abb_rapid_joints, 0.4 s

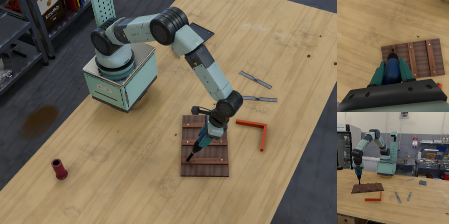R joints 8 52 -3 83 -13 65 -32, 480 -164 167, -35 -18 -92, -50 87 2, 36. Camera 917 -1001 1465, -37 53 -77, 86 51 -6
MoveAbsJ [7.7,52.2,-2.9,82.9,-12.8,64.6,-32.4], vmax, fine, tool0;
g_MoveTo 35.9;

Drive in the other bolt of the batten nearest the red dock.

MoveAbsJ [8.9,47.9,-2.2,85.5,-12.0,63.8,-33.7], vmax, fine, tool0;
g_MoveTo 25.9;
